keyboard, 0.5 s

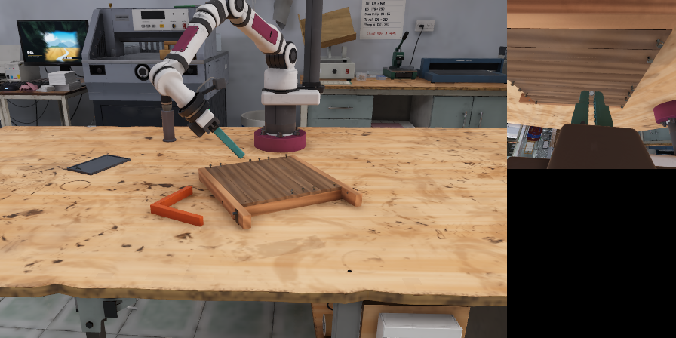R -38 296 980, 63 75 19, -30 0 96, 6. Camera 384, 0 33 94, 100 1 0

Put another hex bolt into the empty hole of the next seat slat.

> d16 r1 s48 k6 j20 x1
